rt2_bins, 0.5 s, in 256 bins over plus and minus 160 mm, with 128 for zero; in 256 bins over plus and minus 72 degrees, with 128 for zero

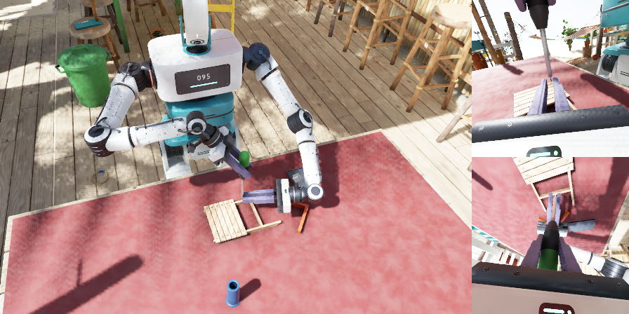R 455 66 257, 28 59 -76, -90 43 0, 35. L 456 65 102, -34 -93 -14, -94 34 -1, 14. Base. Camera 1231 -249 1186, -66 23 -72, 32 95 1

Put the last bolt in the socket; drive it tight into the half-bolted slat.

0 143 91 123 127 129 120 255 128 126 127 129 128 128 226 128 128 128
